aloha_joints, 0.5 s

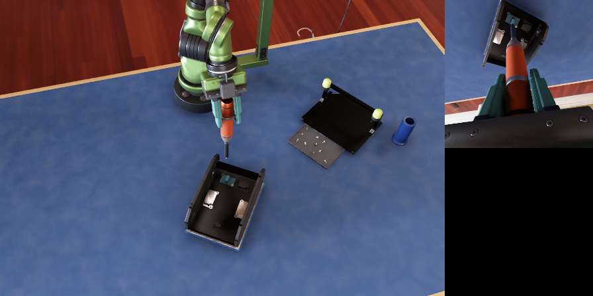R joints 35 -16 28 116 -6 68 -30, 341 0 280, 36 1 -93, 0 100 1, 34. Camera 962 -178 1086, -55 15 -82, 26 97 0
[0.614, -0.274, 0.486, 2.023, -0.105, 1.180, -0.528, 0.37]

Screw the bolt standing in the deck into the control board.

[0.617, -0.214, 0.508, 2.178, -0.046, 0.924, -0.423, 0.26]
